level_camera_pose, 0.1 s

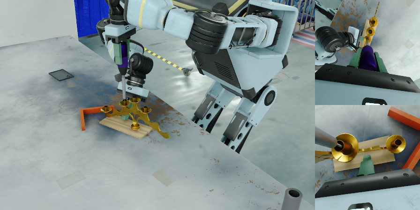R -119 658 1105, -28 85 -45, -84 0 54, 0. L -114 414 1075, 1 100 0, -45 1 -89, 36. Base. Camera 1442, 0 48 88, 100 -1 0
R470665526472585455416500554000 L471604519501600500455501411036 B500500500

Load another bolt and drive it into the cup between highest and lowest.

R470666526472585455416500554000 L472605519501600500455501411000
